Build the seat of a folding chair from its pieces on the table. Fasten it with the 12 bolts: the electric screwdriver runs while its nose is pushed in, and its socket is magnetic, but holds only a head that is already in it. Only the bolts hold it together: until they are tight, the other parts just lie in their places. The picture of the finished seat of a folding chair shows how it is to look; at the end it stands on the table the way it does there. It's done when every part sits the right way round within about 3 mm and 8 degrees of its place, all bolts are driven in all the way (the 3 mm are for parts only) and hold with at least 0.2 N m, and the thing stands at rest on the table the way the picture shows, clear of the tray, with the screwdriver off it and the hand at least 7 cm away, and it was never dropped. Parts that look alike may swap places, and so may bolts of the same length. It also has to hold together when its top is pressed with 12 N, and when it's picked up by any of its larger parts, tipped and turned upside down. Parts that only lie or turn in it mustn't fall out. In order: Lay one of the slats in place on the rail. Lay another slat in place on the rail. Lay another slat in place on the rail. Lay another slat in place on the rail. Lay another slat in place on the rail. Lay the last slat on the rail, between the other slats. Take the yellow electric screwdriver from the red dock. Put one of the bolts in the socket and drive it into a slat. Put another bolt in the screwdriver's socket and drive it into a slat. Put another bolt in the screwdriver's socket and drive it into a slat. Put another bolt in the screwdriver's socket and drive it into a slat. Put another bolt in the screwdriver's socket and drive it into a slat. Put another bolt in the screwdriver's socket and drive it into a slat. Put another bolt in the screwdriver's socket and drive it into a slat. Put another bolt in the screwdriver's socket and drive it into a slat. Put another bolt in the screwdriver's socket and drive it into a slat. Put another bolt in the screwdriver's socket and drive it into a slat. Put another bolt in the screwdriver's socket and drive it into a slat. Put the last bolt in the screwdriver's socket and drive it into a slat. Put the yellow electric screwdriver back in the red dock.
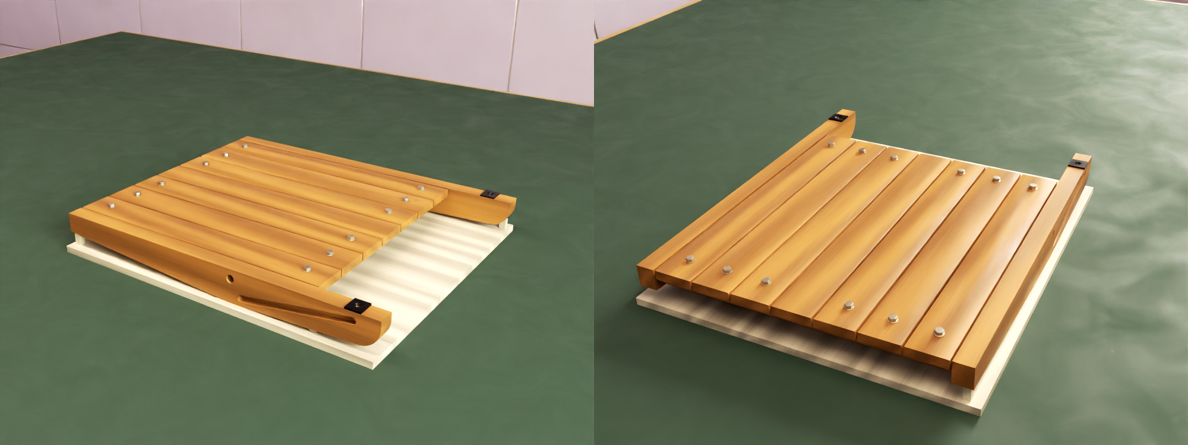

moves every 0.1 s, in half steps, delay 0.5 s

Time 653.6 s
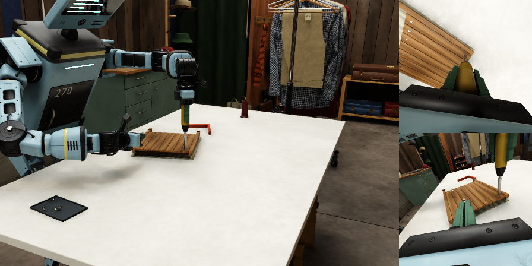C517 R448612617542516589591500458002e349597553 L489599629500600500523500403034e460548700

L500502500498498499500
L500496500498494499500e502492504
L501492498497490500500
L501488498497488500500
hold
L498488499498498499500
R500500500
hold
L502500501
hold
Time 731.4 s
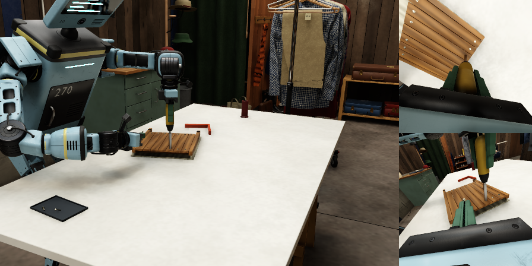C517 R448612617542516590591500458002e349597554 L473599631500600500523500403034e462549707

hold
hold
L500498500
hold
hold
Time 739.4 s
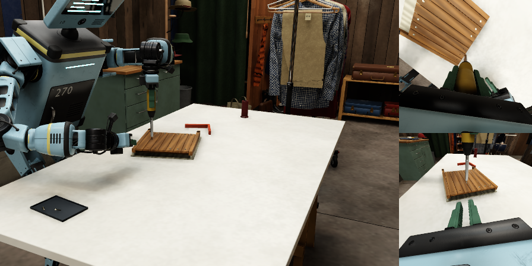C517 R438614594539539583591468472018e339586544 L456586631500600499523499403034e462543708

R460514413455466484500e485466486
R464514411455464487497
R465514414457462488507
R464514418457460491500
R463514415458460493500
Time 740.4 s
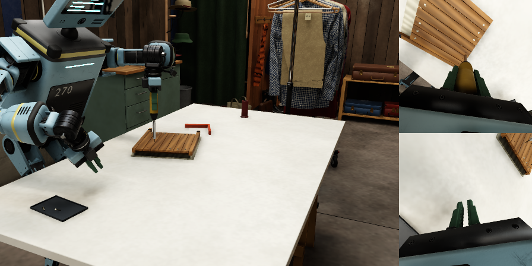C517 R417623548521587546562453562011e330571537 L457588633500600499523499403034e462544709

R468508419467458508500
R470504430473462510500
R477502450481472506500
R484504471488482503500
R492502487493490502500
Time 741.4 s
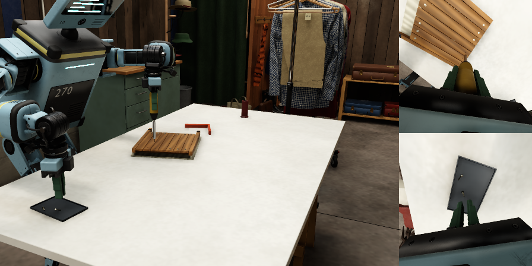C517 R400628509500600500501500600010e328566536 L457588633500600499523499403034e462544709

hold
hold
hold
hold
hold
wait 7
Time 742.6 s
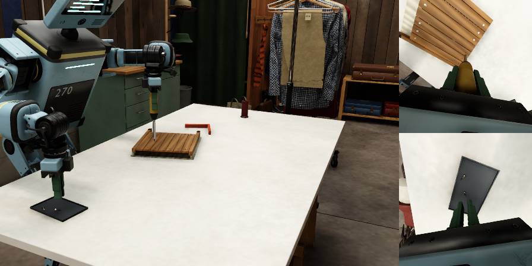C517 R401628509500600500501500600010e328566536 L457588633500600499523499403034e462544709

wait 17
R498504499 L500500500
R500516500 L503510500
R500530500 L504520501
R497540500 L503522502
R497540500 L502520501
R498532503 L498516499
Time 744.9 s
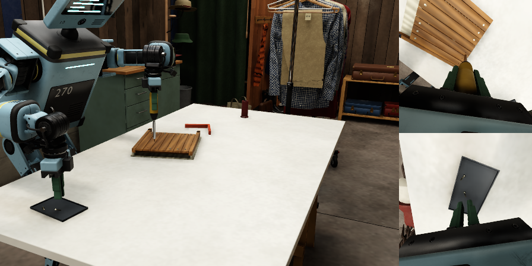C517 R400628509500600500501500600010e328566536 L457588633500600499523499403034e462544709

R500520503 L498512499
R500512500 L498508499
R500508500 L498508499
L500506500
L500506503
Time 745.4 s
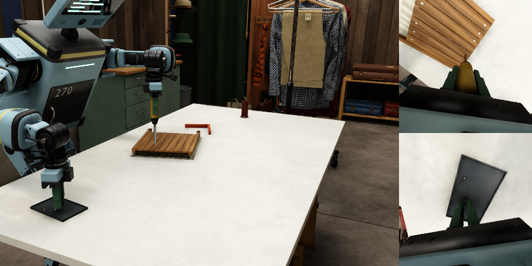C517 R400638509500600500501500600010e329570537 L457594633500600499523499403034e463548710

L502504501
L503502500
hold
L499500502501500498500
hold
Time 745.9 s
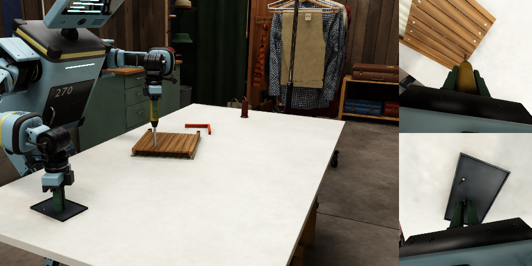C517 R400639509500600500501500600010e329570537 L457597633500600499523499403034e463549710

L497498500
hold
L498498499
hold
hold
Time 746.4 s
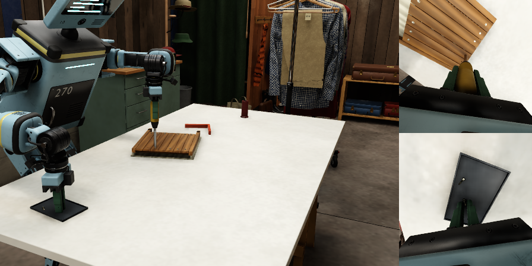C517 R400639509500600500501500600010e329570537 L457597633500600499523499403034e463549710

L500498500
hold
hold
hold
hold
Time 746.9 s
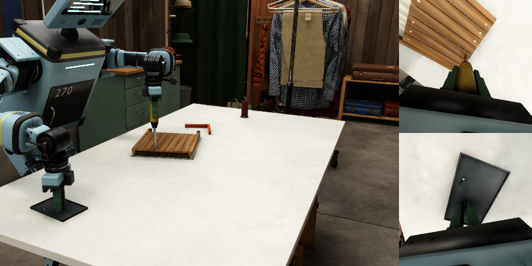C517 R400639509500600500501500600010e329570537 L457597633500600500523500403034e463549709

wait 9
L500500500
R497500500 L502504501
R496498502 L502506501
R497500500 L503510500e500498500
R500502500500500500490 L501512498
L500510500
R501502498
L500510500
hold
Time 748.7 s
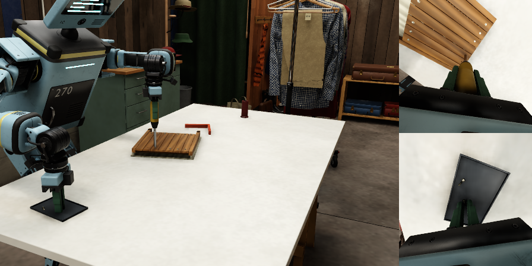C517 R400639510500600500501500600010e329570537 L457597633500600499523499403034e463549709

L501510498
hold
hold
R501496498
R501478498
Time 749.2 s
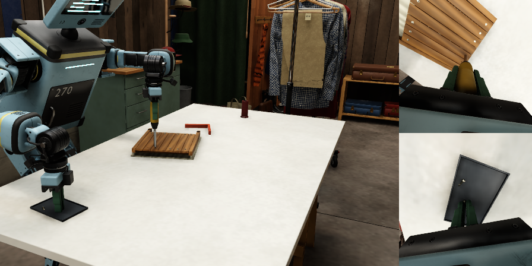C517 R400639510500600500501500600006e329570537 L457598633500600500523500403034e463549709

R505460506501504498500 L500510500
R512452524507512498500
R521456543515520496500
R527472558522530494500e503492500
R533486567526536492500
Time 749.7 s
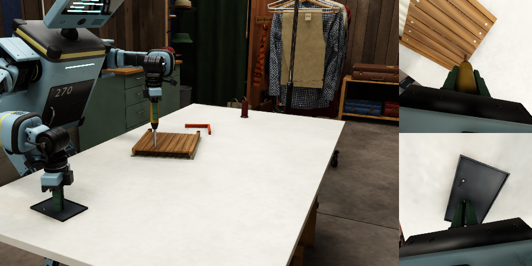C517 R400638509500600500501500600006e329570536 L457598632500600500523500403034e462549709

R535492571529538494500
R534494575531538496500
R533492577530538497500 L502508501
R531492578530536500500
R534492575532536501500 L500510500
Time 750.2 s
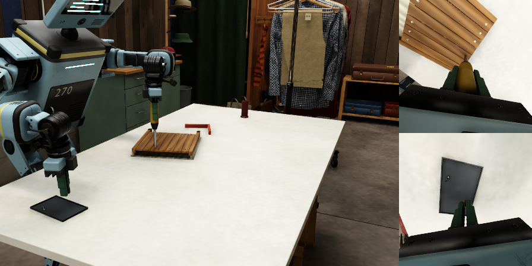C517 R405627521506599514523485596006e328567536 L457598632500600500523500403034e462549709

R535492573533534502500e508510503
R533494572534534505500
R531494573532534507500
R531492573534532508500
R533488572536530509500
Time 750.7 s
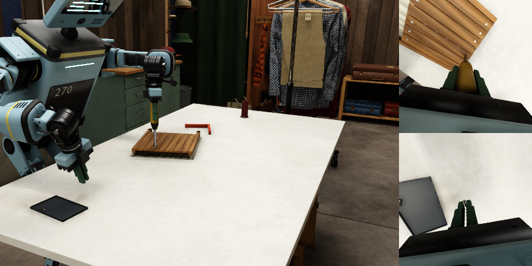C517 R414625542517592537553460575006e330571537 L457599633500600500523500403034e462549709

R533488572536530509500
R532488574537530510500
R531486573538528513500 L500510500
R531484573536524515500e514518508
R532484571536524515500
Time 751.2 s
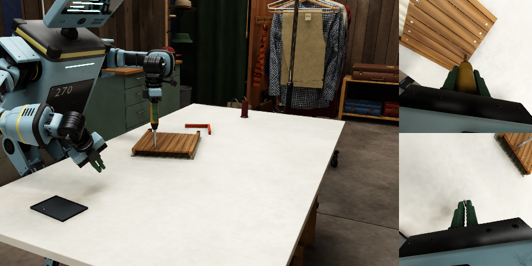C517 R423623562526578557575447539006e332576539 L457599632500600500523500403034e462549709

R531484568538522516500 L500510503
R530486570540520517500
R533488569538520519500
R533486569540518520500 L500508500
R533484569540516520500
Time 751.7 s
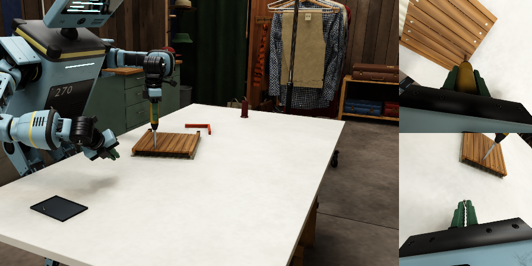C517 R431619580533561572586449504006e336582541 L457599632500600500523500403034e462549709

R533486569540514520500e528528523
R534486568540512520500
R531486558536508519500 L502510501
R524490545528506516500
R516494529519504512500
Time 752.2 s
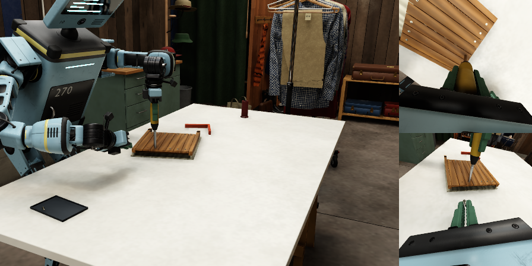C517 R440615601539536585591473470006e342591547 L457599633500600500523499403034e463549710

R511496518511502506500
hold
hold
hold
hold
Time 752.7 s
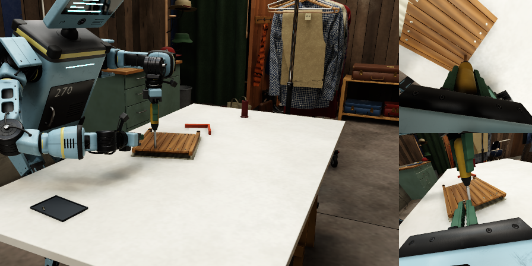C517 R447612616541517590591499459006e349597554 L458599633500600499524499403034e463550710

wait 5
L500506500500498500500
L500500500500496500500
L500494500502494501500
L498490499500490500500
L497486500500488500500
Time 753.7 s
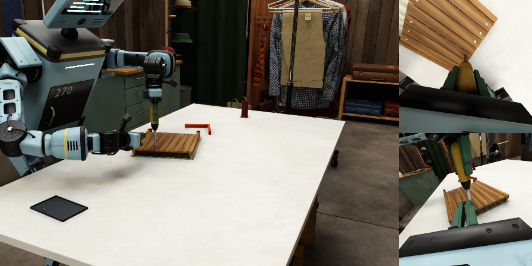C517 R448611616541516590591500458006e349598554 L457599633500600499523499403034e463550710

hold
R499500502
hold
R500500500502500501500
R500500500
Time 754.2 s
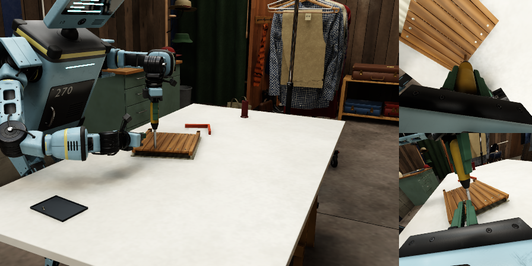C517 R448611616541516590591500458006e349598554 L457597633500600500531500405034e463549710

hold
hold
hold
hold
hold
hold
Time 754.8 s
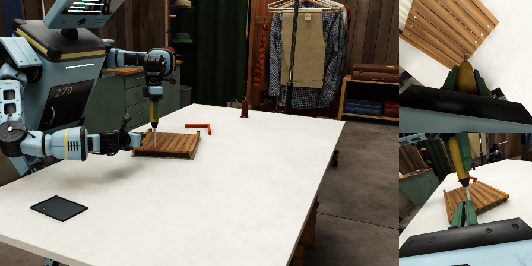C517 R448612616541515590591501458006e349598554 L457597633500600500531500405034e463549709

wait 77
R497500498
R490504483493500502500
R481510461485500506500
R472514437477500510500
R463518420470500513500
R458518409466500515500e467440458
R459518405465500517500
R459518407465500517500
R457518411468500516500
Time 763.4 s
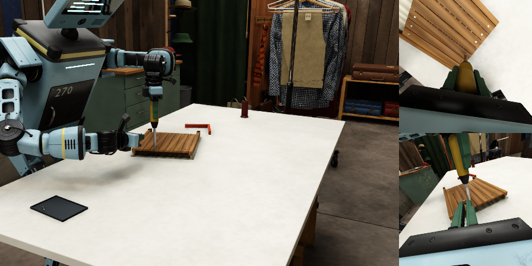C517 R445613611541523588591500458006e346593550 L457597633500600500531500405034e463549709

R455516409468500516500
R455518409466500515500
R458516409466500515500
R458514409465500517500e484462485
R456514405467500518500
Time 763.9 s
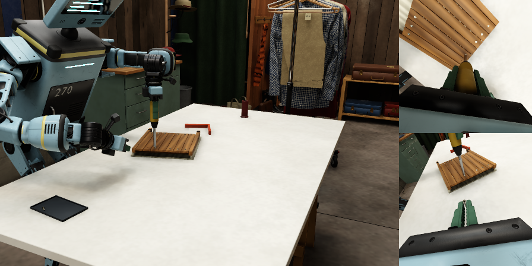C517 R433618583535557575591500458006e337579541 L457597633500600500531500405034e462548710

R456514405468498516500
R459514407466498515500
R460516410466500515500
R460514410466500515500
R458512409465500517500
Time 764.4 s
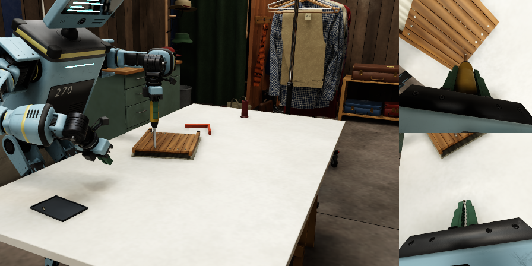C517 R422622561526579555590500457006e331570537 L457597633500600500531500405034e463549709

R457510408465500517500e492480497
R455510409466500515500
R461514419470500513500
R470524433476500512500
R484530458484500508500
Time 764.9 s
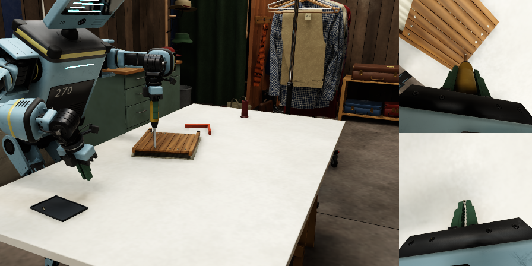C517 R410626533512596525591500458006e328565535 L457597633500600500531500405034e463549709

R494532481
R499526494497500500500
R500520500
R500514500
R500512500
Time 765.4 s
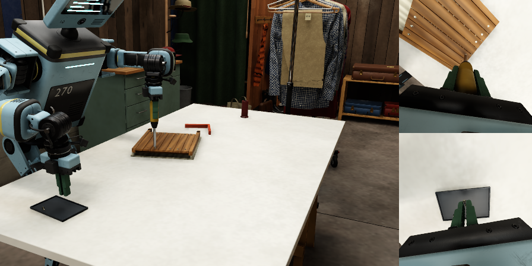C517 R401631514501600502591500458006e328564535 L457597633500600500531500405034e463549710

R498512499
R498514499
R500512500
hold
hold
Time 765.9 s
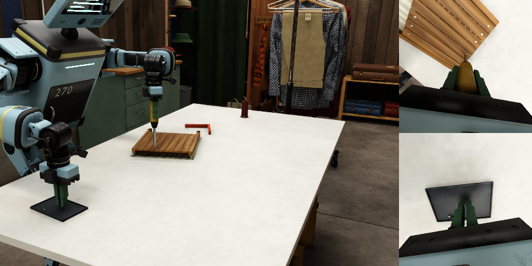C517 R401637512500600500591500458006e329566536 L457597633500600500531500405034e463548709

hold
hold
hold
hold
hold
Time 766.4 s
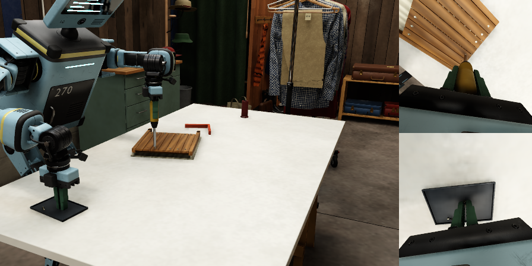C517 R401639512500600500591500458006e329567536 L457597633500600500531500405034e463548709

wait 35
R502504501500500500515
R502504501500500500504
hold
R501502498
R501500498
R500498497
R501500496
R500502497
hold
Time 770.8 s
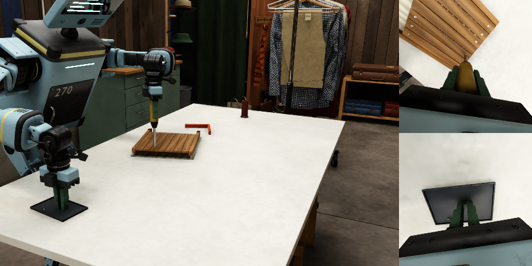C517 R401639512500600500591500458010e329567536 L457597633500600500531500405034e463549710

hold
hold
hold
hold
hold
hold
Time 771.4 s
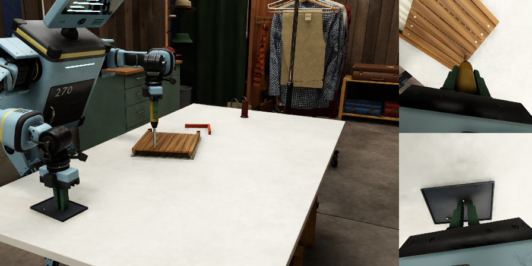C517 R401639512500600500591500458010e329567536 L457597633500600500531500405034e463548710

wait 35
R500502500500500500490
hold
hold
hold
hold
hold
hold
hold
hold
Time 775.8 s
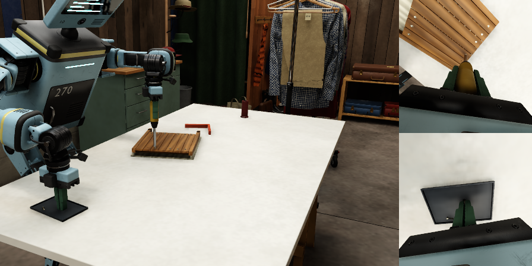C517 R401639512500600500591500458002e329567536 L457597633500600500531500405034e463548709

hold
R500498500
R500478500
R502456507501500498500
R512450527511500496500
R525456551519500492500e500486497
R539468579527500488500
R544480598534500485500
R545488603538500483500
R545488601538500483500
R545488603538500483500e510514503
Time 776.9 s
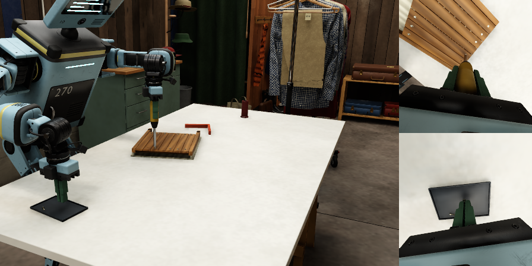C517 R403630516502600505591500458002e328564535 L457597633500600500531500405034e463548710

R547488605536500482500
R548486603536500482500
R546486602538500483500
R546484602536500485500
R544482602535500483500
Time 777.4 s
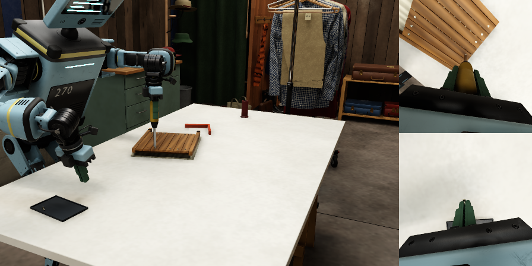C517 R414625542516592535591500458002e330567536 L457597633500600500531500405034e463549709

R544480602536500482500e519530514
R545478601536500482500
R546476599535500483500
R543478599536500485500
R544478598538502483500
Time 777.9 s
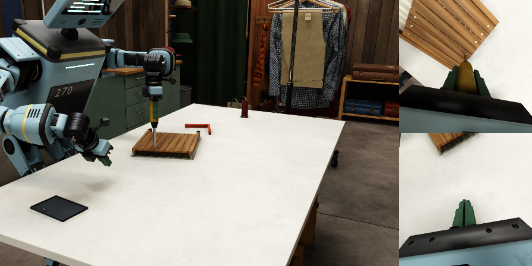C517 R427621570529572563591501458002e335575539 L457597633500600500531500405034e463549709

R545480593535502483500
R541484583531500486500e534550538
R533486569527500488500
R521492548519500492500
R512492527512500494500
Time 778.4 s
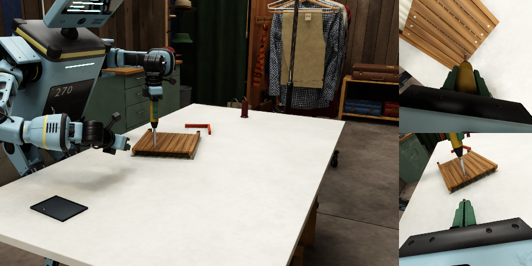C517 R439615598538542583591501458002e343587546 L457597633500600500531500405034e462548709

R504498511
hold
hold
hold
hold
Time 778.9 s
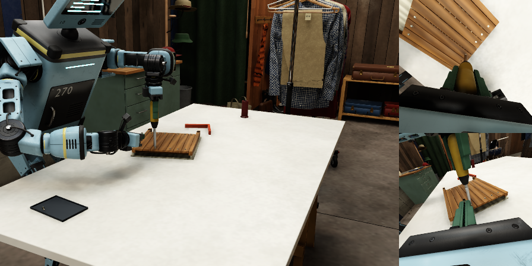C517 R448612616541516590591501458002e349598554 L457597633500600500531500405034e463549709

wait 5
L500494500
L500478500
L500460497
L494456488
L490458477500502500500
L479446464500506500500
L468428456500508500500e480456450
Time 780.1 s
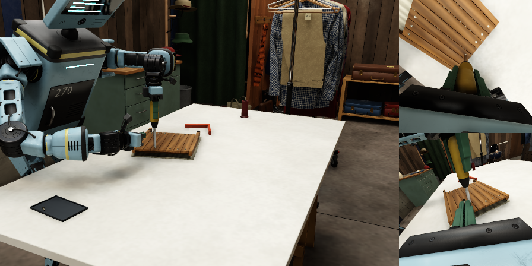C517 R448612617541515590591501458002e350598555 L457596633500600500531500405034e463548709

L464418451498508499500
L467422453500506500500
L477450463500504500500
L488480476500504500500
L496500489
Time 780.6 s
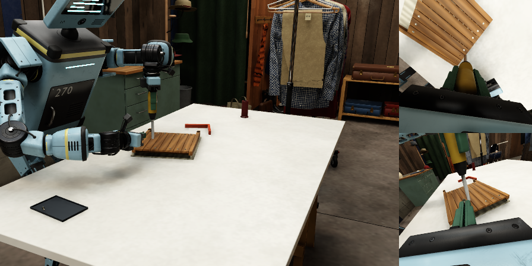C517 R448612617541515590591501458002e350598555 L454583627500600500528500404034e460540701

L500506497
L500512500
L502514501
L500514500
L500514497
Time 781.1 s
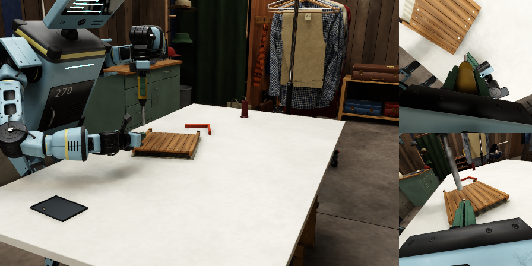C517 R448612617541515590591501458002e350598554 L448570617500600500523500403034e454534692

L500512497
L500510500e500498503
L500508500
L500506500
L500512500
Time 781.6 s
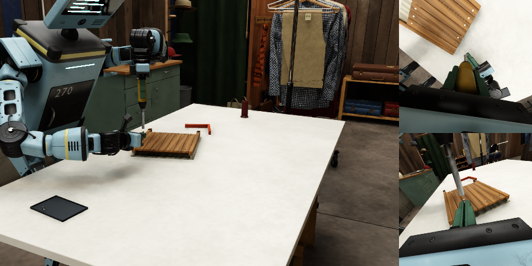C517 R448612617541515590591501458002e350598554 L448574617500600500523500403034e455536692

L500508500
L500510500
L500510500
L500510500
L500510500
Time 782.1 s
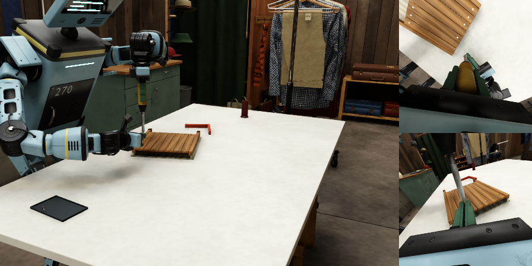C517 R448612617541515590591501458002e350597555 L448577617500600500523500403034e455537692

hold
hold
hold
hold
L500500500
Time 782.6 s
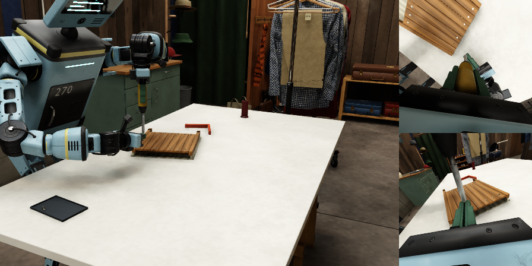C517 R448612617541516590591501458001e350597555 L448578616500600500523500403034e455537692

L500496500
hold
L500500500
hold
hold
